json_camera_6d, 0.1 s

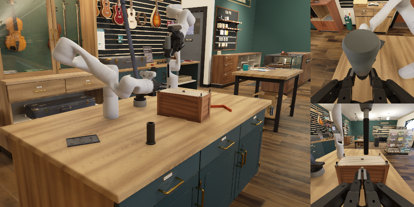R 43 -101 1343, 57 -9 82, 82 14 -55, 3. L 75 -277 1337, -39 79 -48, -84 -10 53, 30. Camera 464, 1 -97 -24
{"right": {"position": [0.043, -0.101, 1.343], "rotation": [0.065, -0.986, -0.156, 0.822, 0.141, -0.551], "gripper": 0.003}, "left": {"position": [0.075, -0.277, 1.337], "rotation": [-0.370, -0.608, -0.702, -0.843, -0.098, 0.529], "gripper": 0.030}}

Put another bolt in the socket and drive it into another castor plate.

{"right": {"position": [0.043, -0.101, 1.343], "rotation": [0.065, -0.986, -0.156, 0.822, 0.141, -0.552], "gripper": 0.004}, "left": {"position": [0.063, -0.275, 1.332], "rotation": [-0.335, -0.615, -0.714, -0.849, -0.132, 0.512], "gripper": 0.000}}
